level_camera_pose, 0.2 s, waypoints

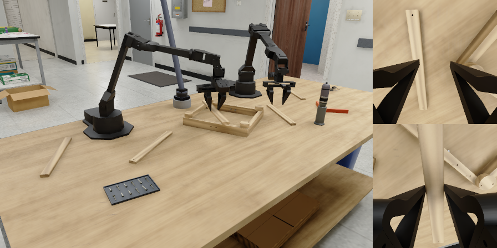R 118 389 1133, 0 100 0, 98 0 21, 28. L 447 429 1347, -1 99 -11, -100 -1 -5, 50. Camera 512, 0 37 93, 100 0 0
R529597533500600500598500521028 L612607587499599489400499495050

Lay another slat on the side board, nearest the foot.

R530597545500600499600500505018 L618612594500600496400499490050
